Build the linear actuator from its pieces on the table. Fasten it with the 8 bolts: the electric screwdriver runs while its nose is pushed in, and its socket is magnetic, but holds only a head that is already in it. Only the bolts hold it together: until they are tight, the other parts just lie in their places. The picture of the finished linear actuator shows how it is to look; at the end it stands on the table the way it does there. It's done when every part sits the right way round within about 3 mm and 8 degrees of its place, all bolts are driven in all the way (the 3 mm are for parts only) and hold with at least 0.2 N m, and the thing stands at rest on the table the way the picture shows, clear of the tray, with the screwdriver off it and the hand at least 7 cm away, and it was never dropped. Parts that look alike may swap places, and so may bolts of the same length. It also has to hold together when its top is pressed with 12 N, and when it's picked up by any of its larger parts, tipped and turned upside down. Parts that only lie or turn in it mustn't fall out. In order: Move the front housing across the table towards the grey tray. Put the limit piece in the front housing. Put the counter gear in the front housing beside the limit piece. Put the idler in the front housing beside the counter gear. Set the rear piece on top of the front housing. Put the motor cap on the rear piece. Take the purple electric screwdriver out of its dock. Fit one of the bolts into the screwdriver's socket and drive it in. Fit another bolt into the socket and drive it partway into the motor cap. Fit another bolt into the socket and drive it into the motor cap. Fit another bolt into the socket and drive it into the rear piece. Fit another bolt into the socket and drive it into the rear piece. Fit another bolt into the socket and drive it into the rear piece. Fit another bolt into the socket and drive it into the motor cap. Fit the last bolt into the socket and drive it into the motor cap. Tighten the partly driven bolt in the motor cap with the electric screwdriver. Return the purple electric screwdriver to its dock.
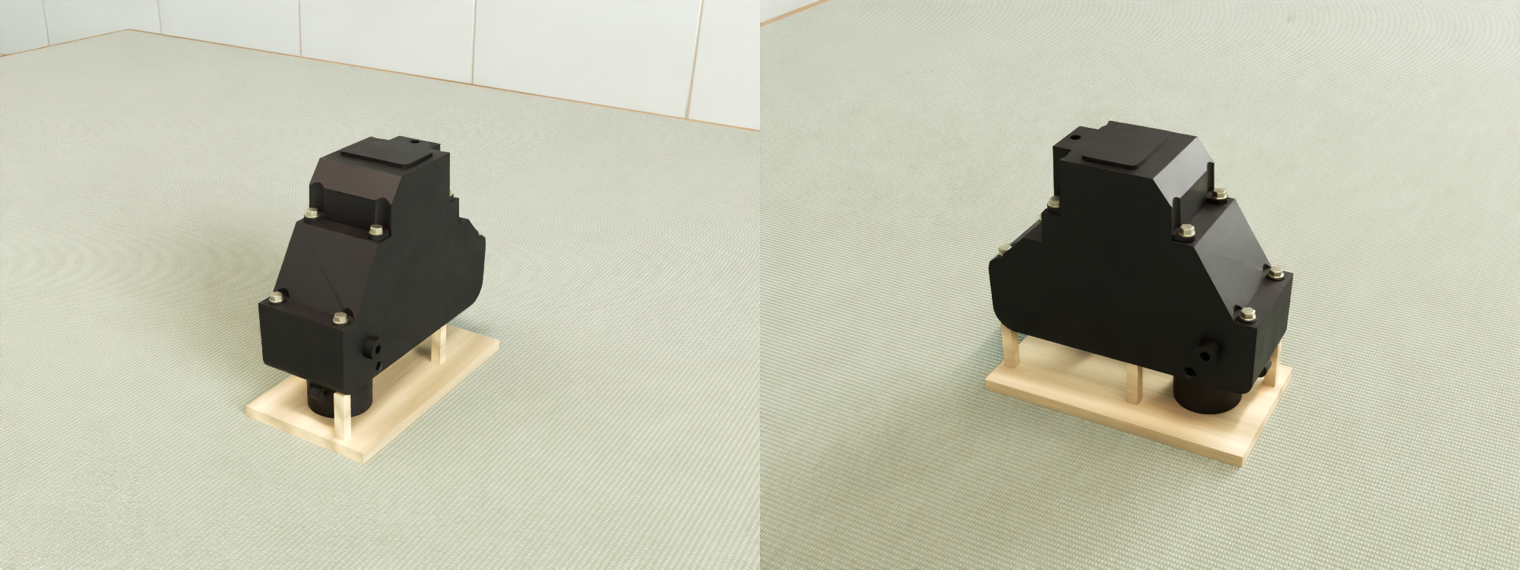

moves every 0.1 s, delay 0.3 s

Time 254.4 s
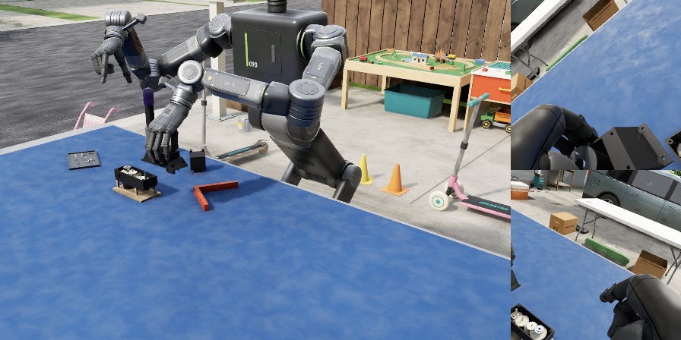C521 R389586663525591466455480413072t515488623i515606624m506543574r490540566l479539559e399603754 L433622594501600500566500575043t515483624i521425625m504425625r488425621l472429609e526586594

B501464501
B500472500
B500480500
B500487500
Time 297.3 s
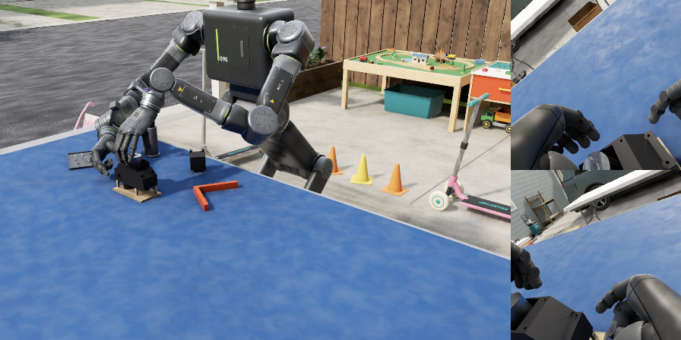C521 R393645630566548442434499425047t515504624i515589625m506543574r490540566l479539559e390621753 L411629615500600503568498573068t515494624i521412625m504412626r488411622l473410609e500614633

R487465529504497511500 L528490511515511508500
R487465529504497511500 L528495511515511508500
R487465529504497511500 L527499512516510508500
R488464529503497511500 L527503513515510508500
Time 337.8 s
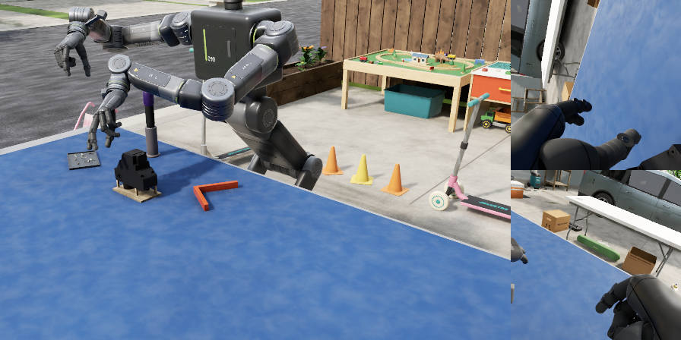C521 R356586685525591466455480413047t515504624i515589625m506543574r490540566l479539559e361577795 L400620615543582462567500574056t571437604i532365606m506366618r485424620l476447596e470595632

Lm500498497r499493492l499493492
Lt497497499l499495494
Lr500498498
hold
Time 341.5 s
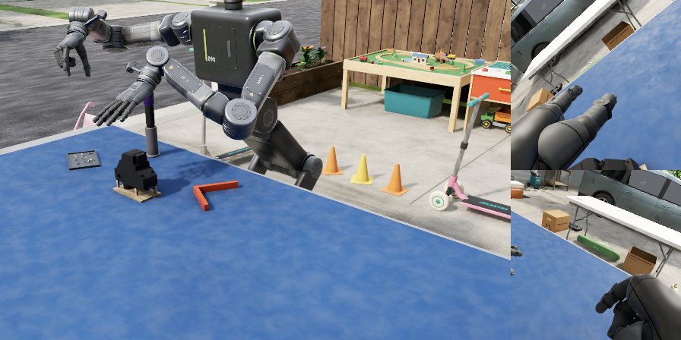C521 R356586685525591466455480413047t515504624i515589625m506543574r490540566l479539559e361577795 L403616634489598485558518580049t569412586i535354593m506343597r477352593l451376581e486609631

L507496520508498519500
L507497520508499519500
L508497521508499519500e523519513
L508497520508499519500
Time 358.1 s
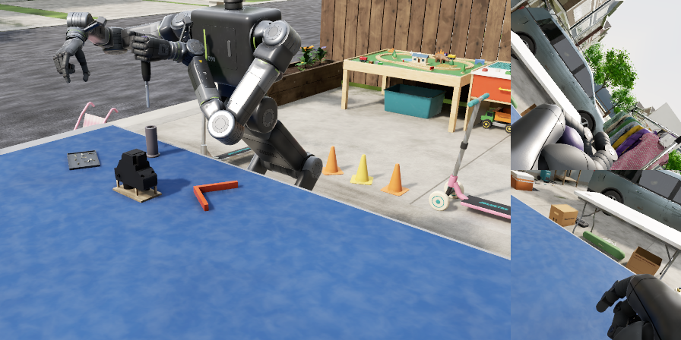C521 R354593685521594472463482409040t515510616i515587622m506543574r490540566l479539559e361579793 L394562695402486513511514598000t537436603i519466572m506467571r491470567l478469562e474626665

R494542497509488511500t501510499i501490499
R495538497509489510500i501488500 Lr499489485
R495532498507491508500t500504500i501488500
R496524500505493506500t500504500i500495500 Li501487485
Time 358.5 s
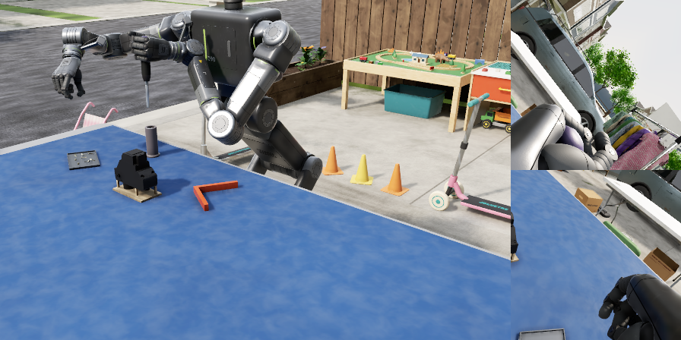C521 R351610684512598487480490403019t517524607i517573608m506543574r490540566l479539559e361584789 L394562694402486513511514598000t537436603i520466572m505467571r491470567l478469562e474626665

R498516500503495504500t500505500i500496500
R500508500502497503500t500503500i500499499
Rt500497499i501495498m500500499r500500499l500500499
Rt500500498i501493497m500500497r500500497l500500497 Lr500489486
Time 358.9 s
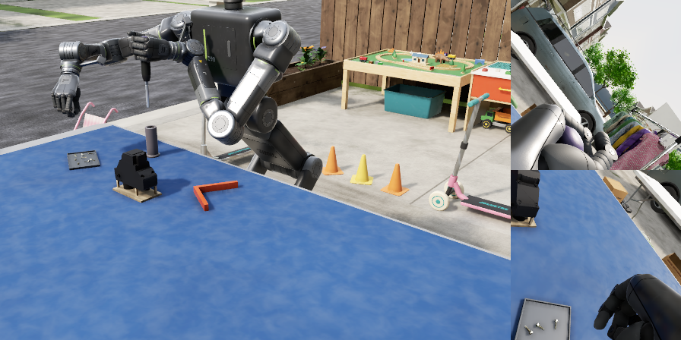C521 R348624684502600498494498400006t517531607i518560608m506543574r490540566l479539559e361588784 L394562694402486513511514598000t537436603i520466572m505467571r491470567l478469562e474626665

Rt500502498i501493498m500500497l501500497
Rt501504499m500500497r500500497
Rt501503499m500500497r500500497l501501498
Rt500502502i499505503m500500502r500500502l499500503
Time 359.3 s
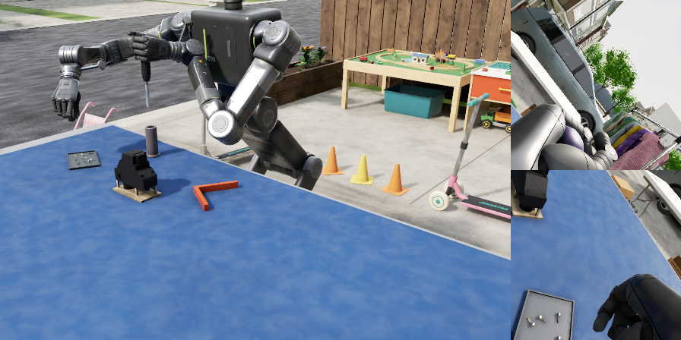C521 R348626684500600500496500400002t517532605i519555606m506543573r490540565l479539558e361588784 L394562694402486513511514598000t537436603i519466572m505467571r491470567l478469562e474626665

Rm500501505r500501503l500500504
Ri499505502
Rr500500502l500500501 Lm500489489
hold
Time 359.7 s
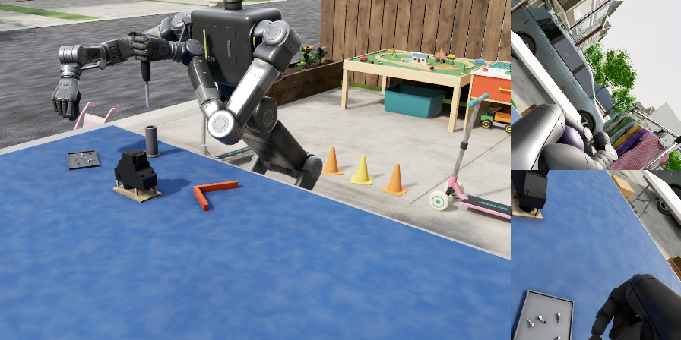C521 R348626684500600500496500400000t518536605i519552606m507543570r490540562l479540556e361588784 L394562694402486513511514598000t537436603i519466572m505467571r491470567l478469562e474626665

Rr500499501 Lr499490485
hold
hold
hold
hold
hold
hold
hold
hold
hold
Lm499489489
hold
hold
hold
Lr499490485
hold
hold
hold
Lm499489490
hold
hold
hold
hold
hold
hold
hold
Lm500489489
hold
hold
hold
hold
hold
Ll500490484
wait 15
Lm499489490
hold
hold
hold
hold
hold
hold
Lr499490484
hold
hold
hold
hold
hold
hold
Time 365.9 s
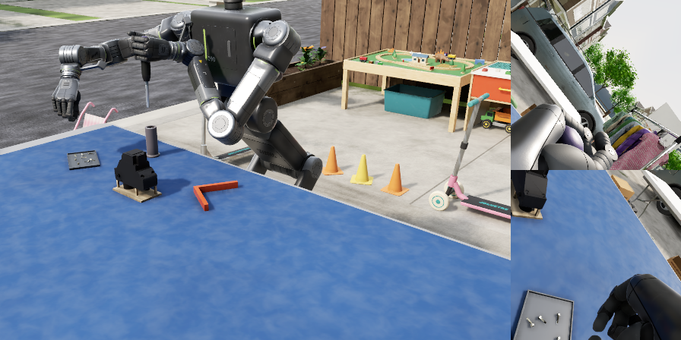C521 R348626684500600500496500400000t518537607i518557608m507544575r490540566l479539560e361588784 L394562694402486513511514598000t537436603i519466572m506467571r491470567l478469562e474626665

hold
Lm500489489
Lr499489485
hold
hold
hold
hold
hold
hold
hold
hold
hold
hold
hold
hold
hold
hold
hold
Lm499489490
hold
hold
hold
hold
hold
hold
hold
hold
hold
Lr499489486
hold
hold
hold
Lm500489490
hold
hold
hold
hold
hold
hold
Ll499490485
hold
Lr499489485
Lm500489489
hold
hold
Lm499489489l500490484
hold
hold
hold
hold
hold
hold
hold
hold
hold
hold
hold
hold
hold
hold
hold
hold
hold
hold
Lr500489485
hold
hold
hold
hold
hold
hold
Lr499490485
hold
hold
hold
hold
hold
hold
hold
hold
hold
Lm500489490
hold
hold
hold
hold
Lr499490484
hold
hold
hold
hold
hold
hold
hold
Lr499489485
hold
Lm499489489
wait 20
Lr498489486
hold
hold
Lm500489490
hold
Lr499489485
hold
Ll500490484
hold
hold
Lr499489485
hold
hold
hold
hold
Lr500489485
hold
hold
hold
hold
Lm499489489
Lr499489485
hold
hold
hold
hold
hold
hold
hold
Lm500489489
hold
hold
Lr498489485
hold
hold
hold
hold
Lr499489485l500490485
hold
hold
hold
hold
hold
hold
hold
hold
hold
Lr500489485
hold
hold
hold
hold
Lm499489489
hold
Lr499489485
hold
hold
hold
hold
hold
hold
hold
hold
hold
Lr498490485
hold
hold
hold
Ll499490485
Lr499489485
Lm500489490
hold
hold
hold
Lr500489485
R502500499
R503502498500501500500 Ll500490484
R506507495
R509512492500501500500
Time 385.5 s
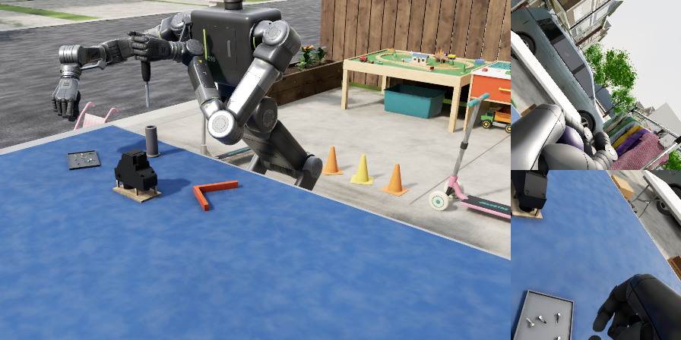C521 R348626684500600500496500400000t518537607i518557608m507544575r490540566l479539560e361588784 L394562694402486513511514598000t537436603i519466572m506467571r491470567l478469562e474626665

R513519488500502500500
R516524484500503500500 Lm499489489
R518528482500503500500
R516531484
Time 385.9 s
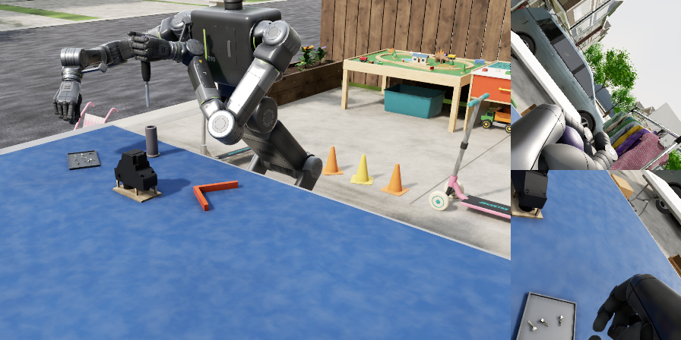C521 R350629682500600500495500400000t518537607i518557608m507544575r490540566l479539559e361590782 L394562694402486513511514598000t537436603i519466572m506467571r491470567l478469561e474626665

R512531489500502500500e504513491
R506528494 Lr499490485
R503521498 L501498500
R502514500
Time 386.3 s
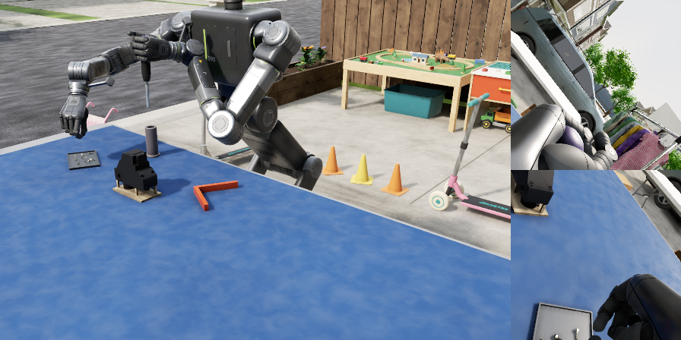C521 R356640676500600500492500400000t518537607i518557608m507544575r490540566l479539559e362596777 L394562694402486513511514598000t537436603i519466572m505467571r491470567l478469561e474626665

R501507500
hold
hold
Lm500489489
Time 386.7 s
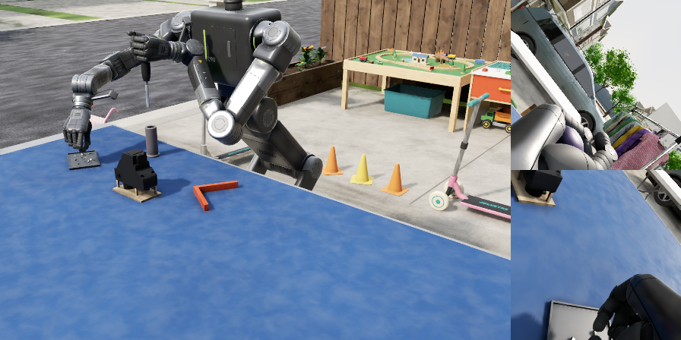C521 R357649675500600500491500400000t518537607i518557608m507544575r490540566l479539559e364600776 L393562694402486513511514598000t537436603i519466572m505467571r491470567l478469561e474627665

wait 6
Li502488485l500490485
R500500500
R500503500
R500508500
R500512500
R500514500
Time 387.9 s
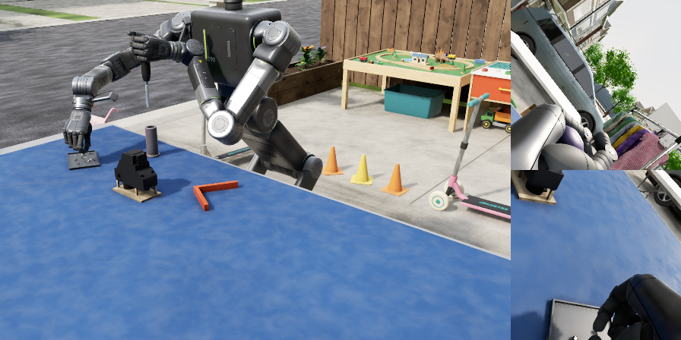C521 R357650674500600500491500400000t518537607i518557608m507544575r490540566l479539559e364600776 L393562694402486513511514598000t537436603i520466572m506467571r491470567l478469561e474627665

R501513500
R501511500 Lr498489485
R501508499500500501500
R501504499
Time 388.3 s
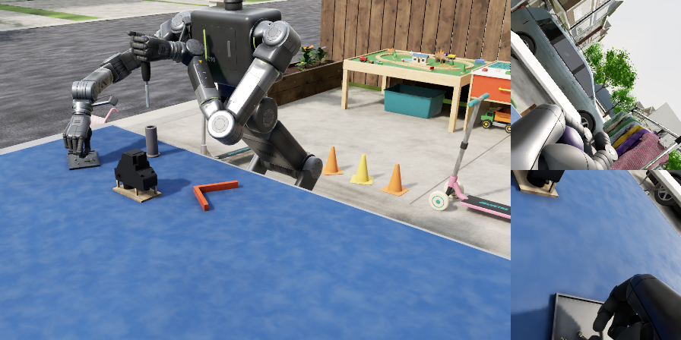C521 R356655675500600500491500400000t518537607i518557608m507544575r490540566l479539559e365602776 L393562694402486513511514598000t537436603i520466572m506467571r491470567l478469561e474627665

hold
hold
R501499500 Li501487485r499489485
hold
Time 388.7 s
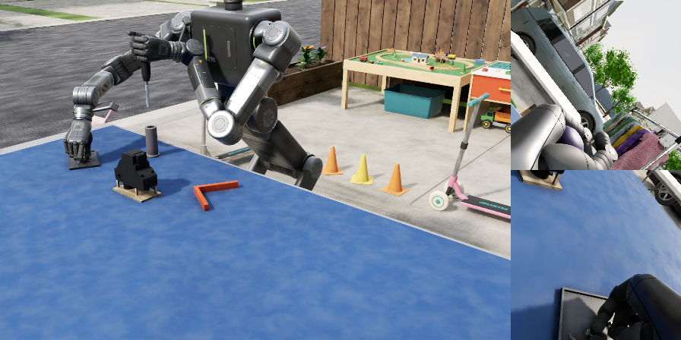C521 R356659674500600500491500400000t518537607i518557608m507544575r490540566l479539559e366603775 L393562694402486513511514598000t537436603i520466572m506467571r491470567l478469561e474627665

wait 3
R501500500
R501501500
R501502500 Lm499489490
R501502500 Lr500489485
R501503500
Rt500501500i500499501
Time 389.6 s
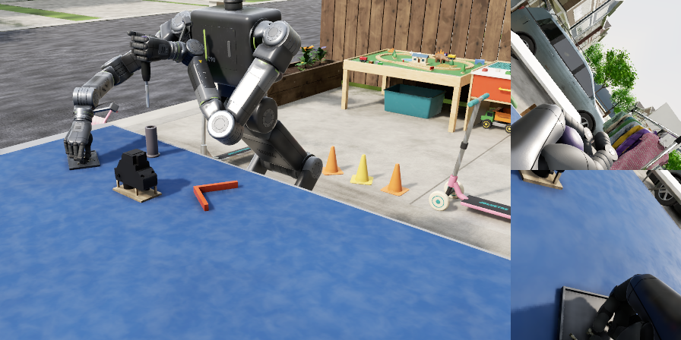C521 R356659674500600500491500400000t518537607i518557608m507544575r490540566l479539559e366603775 L393562694402486513511514598000t537436603i519466572m506467571r491470567l478469561e474627665

Rt500504500i500496501
hold
Rt500504500i501496500
Rt500499500i500500501
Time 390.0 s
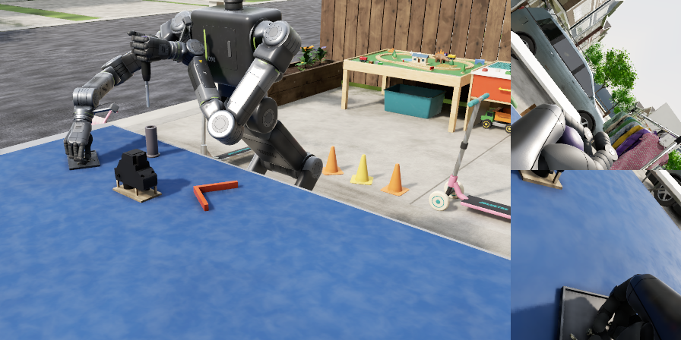C521 R356660674500600500491500400000t518537606i519556607m507544575r490540566l479539559e366604775 L394562695402486513511514598000t537436603i519466572m505467571r491470567l478469561e474627665

Rt500502498i500498499m500500499r500500499l500500499
Rt501504497i501496498m500500497r500500497l500500497 Lr499489485
Rt501503498i501497498 Lm500489489
Rt500503498m500500497r500500497l501500497
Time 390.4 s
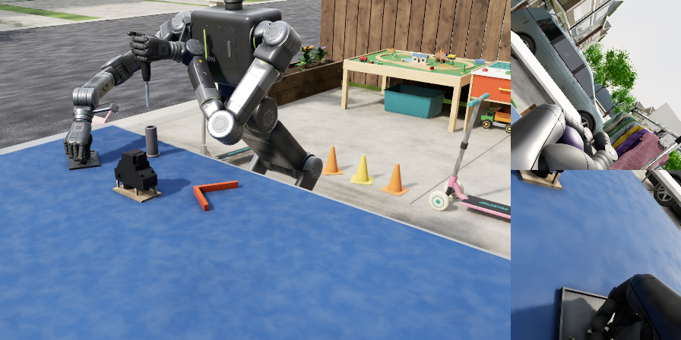C521 R356660674500600499491499400000t518540607i519554608m507544575r490540566l479539559e366604775 L394562694402486513511514598000t537436603i519466572m505467571r491470567l478469561e474627665

R502502501i500497499m500500497r500500497l501501498
Rt500503499m500500497l500501498
Rm500500497r500501498
Re507510501
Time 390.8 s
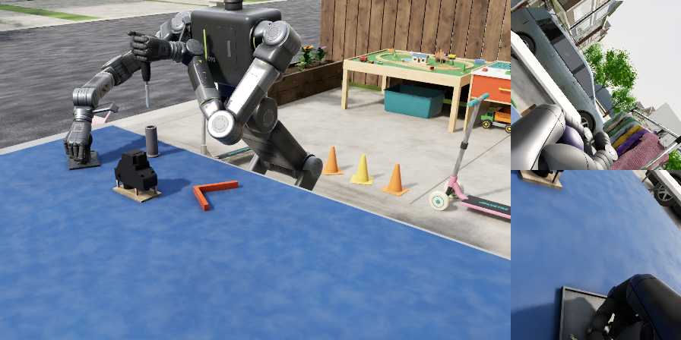C521 R356660674500600500491500400000t518540606i520554607m507544571r490540563l479539556e366604775 L394562694402486513511514598000t537436603i519466572m506467571r491470567l478469561e474627665

R501499501m500500498r500501498l500500499
R501497501m500500498
R501494501t500502499i500498499r500501498
R501492500
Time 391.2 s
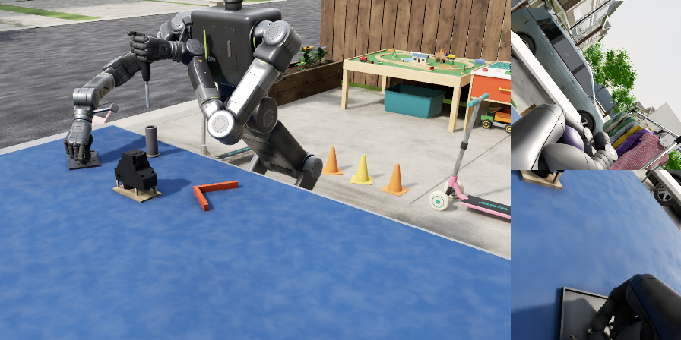C521 R356660674500600500491500400000t518540606i519553607m507544568r490541560l479540554e366605775 L394562694402486513511514598000t537436603i519466572m506467571r491470567l478469561e474626665

R501492500t500501499i500499499r499500500
R501492499m500500501r500500501
Rl500500501 Lr498489485
Rt500501500i500499500m500500502r500500501
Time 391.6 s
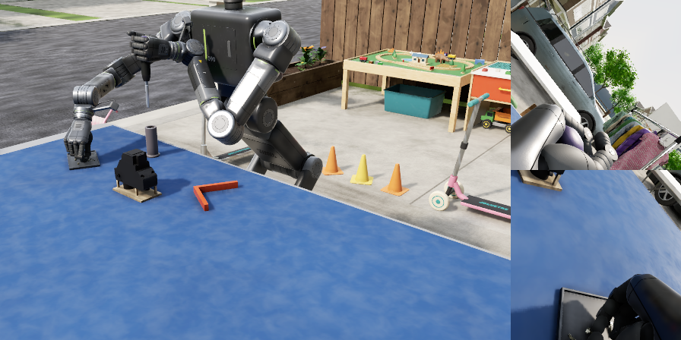C521 R356658674500600500491500400000t518540606i519553607m507544566r490542558l479540554e367605775 L393562694402486513511514598000t537436603i519466572m506467571r491470567l478469561e474626665

Rr500499501
Rr500499501l501500501
Rm500500501r500500501 Lm499489489
R501498500
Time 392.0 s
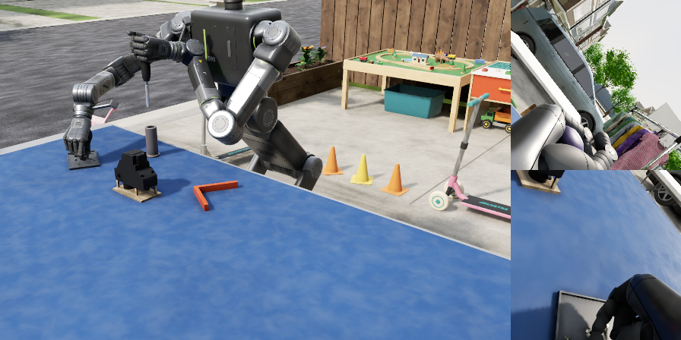C521 R356657674500600500491500400000t518540606i519553607m507544567r490542560l478540554e367605775 L393562694402486513511514598000t537436603i519466572m506467571r491470567l478469561e474626665

Ri500498499r500500501 Lr499489485
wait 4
Rm499500501
Rl500500501
hold
Lr500489485
hold
hold
Lm500489489
hold
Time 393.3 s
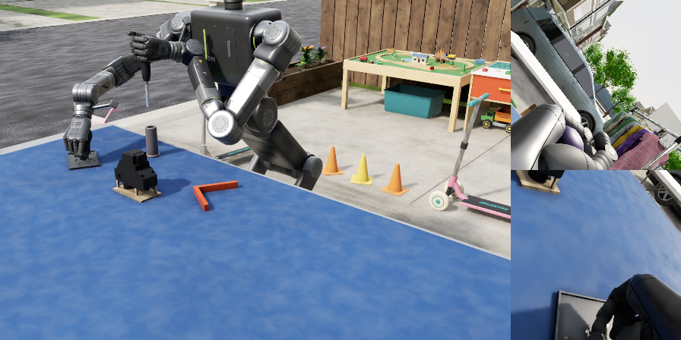C521 R356656674500600500491500400000t518540606i519553608m506544569r490541562l479540556e367605775 L393562694402486513511514598000t537436603i519466572m506467571r491470567l478469561e474626665

hold
hold
hold
Lr499489485
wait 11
Lr498489485l499490485
hold
hold
hold
R501496500 L501498500l500490485
R501492500 L501497500e495495495
R501484500 L501496500r499489485e493491491
R502477499500499499500 L501495500e492490490
R503473498499499495500 L501494499e492490492
R504476499499500490500 L502493499e491490492
R504481498499501486500 L502490499e490489492
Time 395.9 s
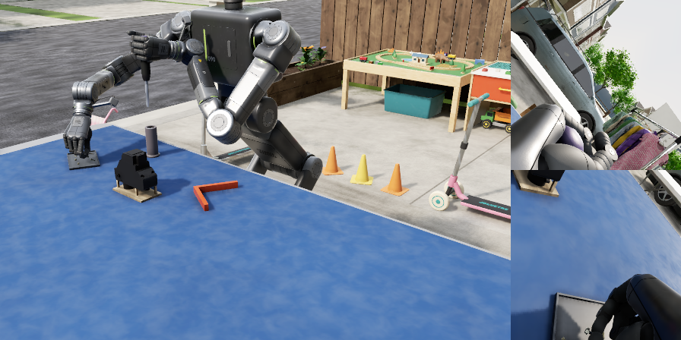C521 R356654674500600500491500400000t518540606i519553608m506544569r490541562l479540556e366604775 L393562694402486513511514598000t537436603i519466572m506467571r491470567l478469561e473625663

R505487498499501485500 L501489498501501500500e491488491
R505490496498500485500 L500489495501502501500e494488488
R505491497498500485500 L500490491501502502500r500489485e498489484
R505491497499500484500 L500491488501503503500e501490481
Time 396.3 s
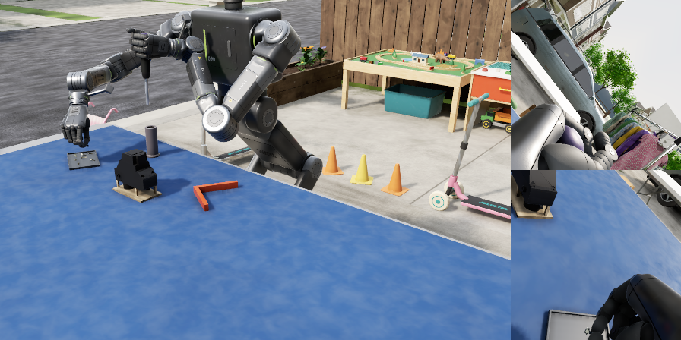C521 R358645674511599499491500400000t518540606i519553608m506544569r490541562l479540556e364601775 L393559694402486513511514598000t537436603i519466572m506467571r491470567l478469561e470621660

R505490497499500485500 L499492487502503504500e504490480
R505490497498500485500 L499493486502503504500
R505490498498500485500 L498493486502504504500e509501490
R506492498499500484500 L499493486501504503500
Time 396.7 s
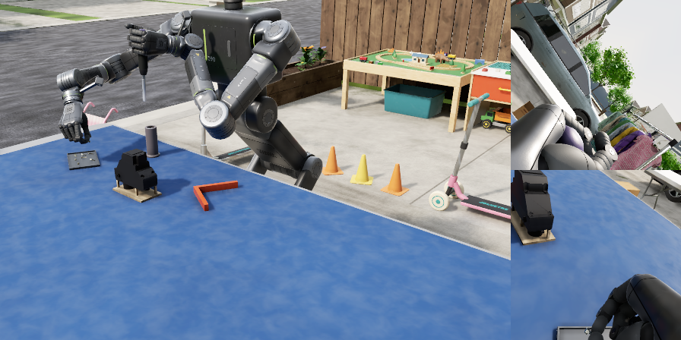C521 R360641672532595497490500400000t518540606i519553608m506544569r490541562l479540556e364602773 L393556691403483516513513598000t537436603i519466572m506467571r491470567l478469561e469617654

R506492497499500485500 L499492486501504503500
R506491497498501485500 L499491486502503504500r499489485
R506492498498501485500 L499492486502503504500
R506492497499500484500 L499493486502504504500
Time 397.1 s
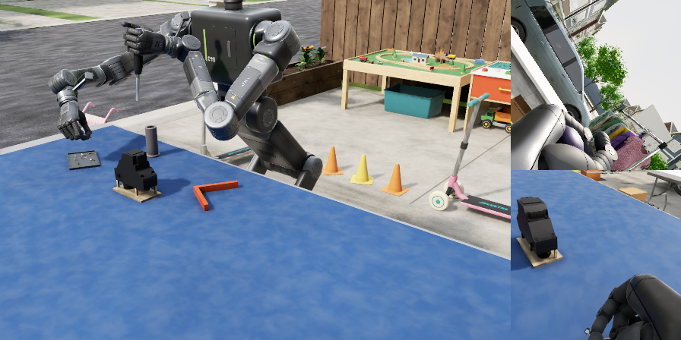C521 R362638671551586495490500400000t518540606i519553608m506544569r490541562l479540556e365603770 L391553686405477520518511598000t537436603i519466572m506467571r491470567l478469561e472616648

R505492497499500485500 L499493486502504504500e510497488
R506492496499500485500 L499493486502504504500
R506492497498500485500 L500492485501503504500
R507492497498500485500 L499493486501503504500
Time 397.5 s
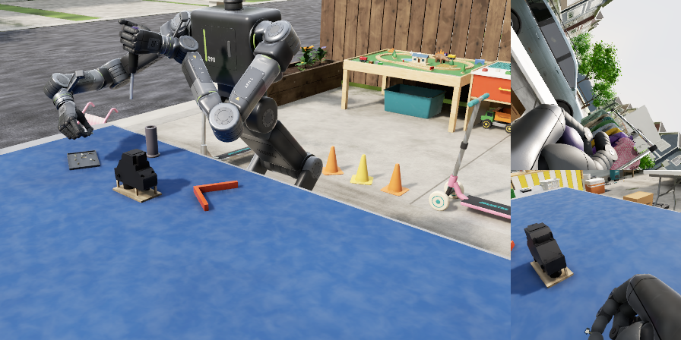C521 R365634670568573492490499401000t518540606i519553608m506544569r490541562l479540556e366605768 L390550680407471524522510597000t537436603i519466572m506467571r491470567l478469561e476616644

R506492498498500485500 L499493485502503504500e509497490
R506492498499500485500 L498492486502504504500m499489490
R506492497499500485500 L498491486502504504500
R507492497499501485500 L498492487502504504500
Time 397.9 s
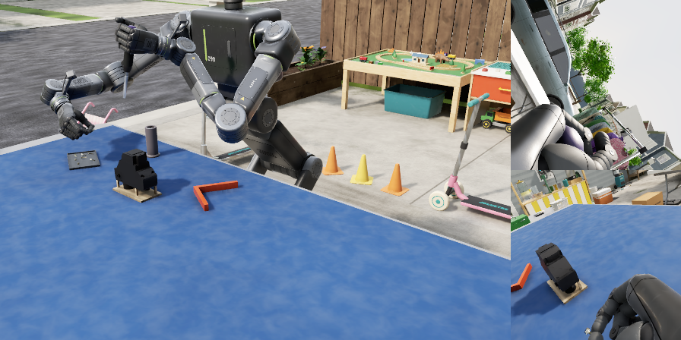C521 R367631669582557491489499401000t518540606i519553608m506544569r490541562l479540556e368608764 L390548675411464527526509596000t537436603i519466572m506467571r491470567l478469561e480615640

R507492497498501484500 L499492487502504504500e506498493
R508493498498500485500 L500492488501503504500r498489485
R508493497499500485500 L500492487501503504500i502488485
R508492497499500485500 L499493487502503504500m500489489e504505502
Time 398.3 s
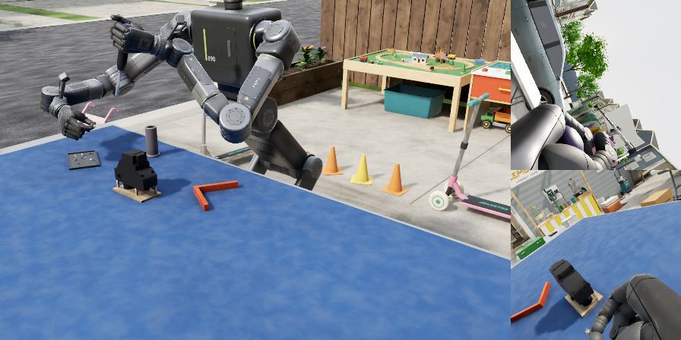C521 R370627667592538489489499401000t518540606i519553608m506544569r490541562l479540556e370610761 L388545669415458531531507595000t537436603i519466572m505467571r491470567l478469561e483614638

R508492497499500484500 L499494487502504504500
R508493497498500485500 L499494489502503503500e502508507
R507493497498500485500 L499493489501503503500r499489485
R508493497498500485500 L499494492501502503500e499507507
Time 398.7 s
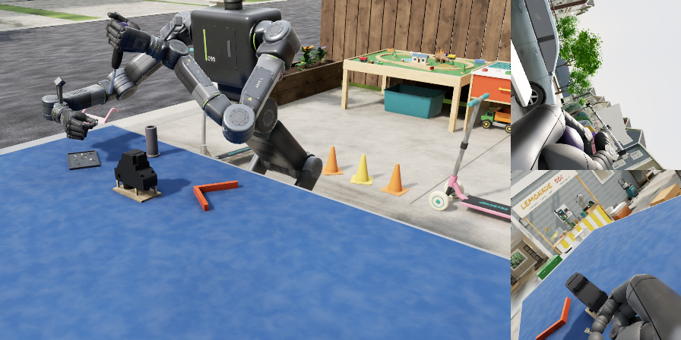C521 R372624666598518488488500401000t518540606i519553608m506544569r490541562l479540556e372614759 L387542664419453534535507594000t537436603i519466572m505467571r491470567l478469561e485615636

R508492497499500485500 L499495493501502502500
R510490497499501486500 L500496495e498507508
R512486497499501489500 L501495496500501502500l500489486
R513486498499500493500 L501497497
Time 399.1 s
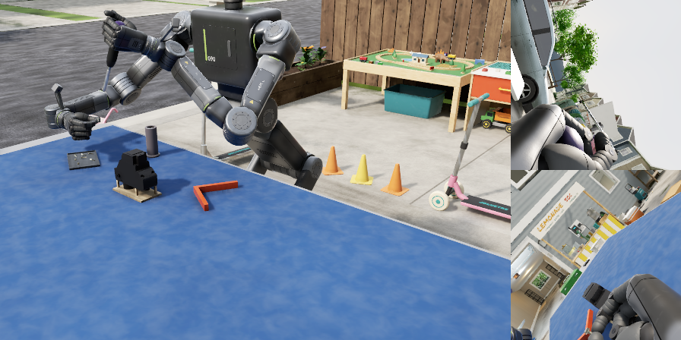C521 R375621665599497488488500401000t518540606i519553608m506544569r490541562l479540556e376617757 L386540660423448536538507592000t537436603i519466572m505467571r491470567l478469561e486617639

R511488499 L502497498501501501500
R508493500 L502498498
hold
R502498500
